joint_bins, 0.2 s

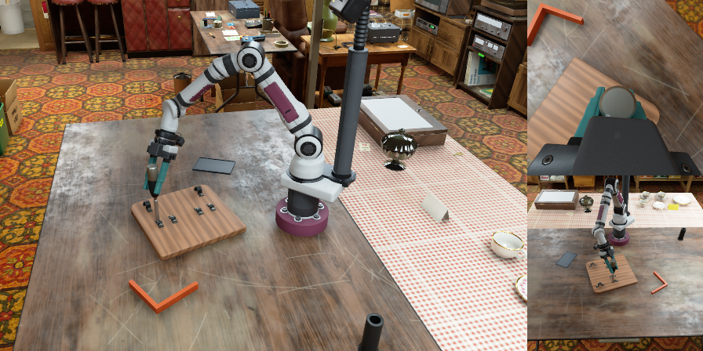R joints 65 30 103 30 49 -109, 289 -363 154, 50 0 -87, 0 -100 0, 32. Camera 1142 506 932, -74 -42 -52, -51 86 3

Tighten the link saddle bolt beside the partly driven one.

128 128 128 128 128 128 0
